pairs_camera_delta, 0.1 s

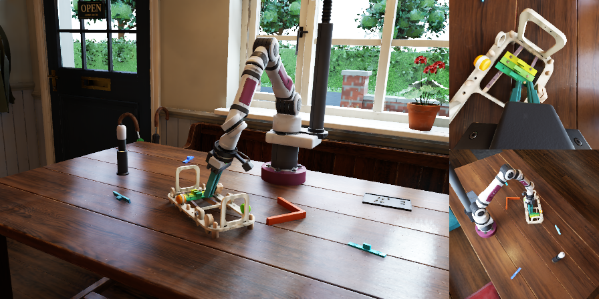R -47 131 1210, -30 81 51, 52 -31 80, 12. Camera 471, 3 -97 -24

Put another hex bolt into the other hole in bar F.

position x=+0 y=+0 z=+0
